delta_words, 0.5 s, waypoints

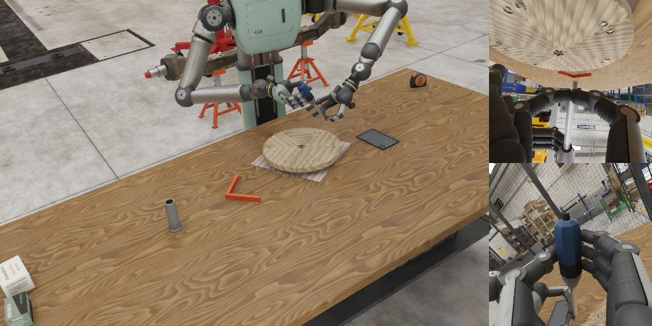R 141 762 1643, 70 -16 -70, -56 50 -67, 25, tips 0 -23 145, 23 20 147, 0 19 146, -23 19 146. L 220 901 1685, -67 63 -40, 51 0 -86, 0, tips 0 9 129, 23 -86 140, 0 -4 131, -23 -87 140. Base. Camera 1801, -6 53 84, 99 11 0

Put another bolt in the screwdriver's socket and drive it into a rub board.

R left 4 up 4 tipaway 0 close 15t500531486i500483493m500481493r500480492 L right 17 down 11 away 7 tipaway 0 open 8t500506500i500492495m500493500r500492495 B500500500
